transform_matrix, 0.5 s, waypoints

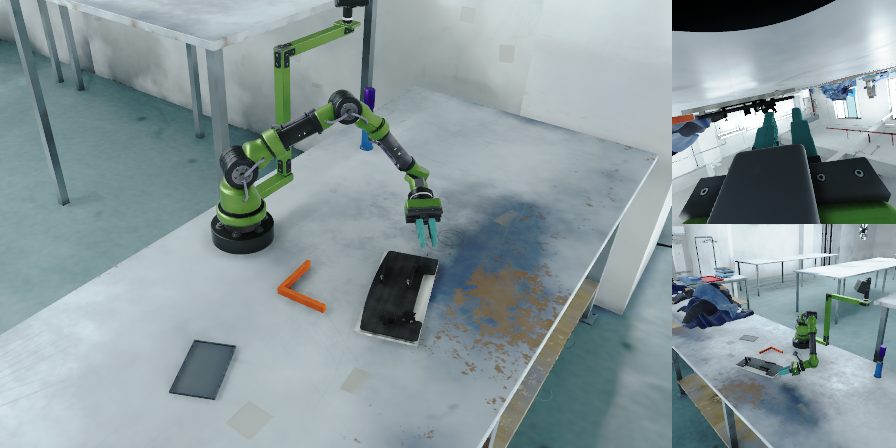R 440 238 41, 60 -70 -38, 77 64 4, 20. Camera 996 -1009 1005, -47 68 -56, 81 58 3
matrix: -0.217 0.771 0.598 0.440 0.318 0.635 -0.704 0.238 -0.923 0.038 -0.383 0.041; gripper: 0.020

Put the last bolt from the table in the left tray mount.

matrix: -0.240 0.760 0.604 0.439 0.288 0.650 -0.703 0.238 -0.927 0.006 -0.375 0.029
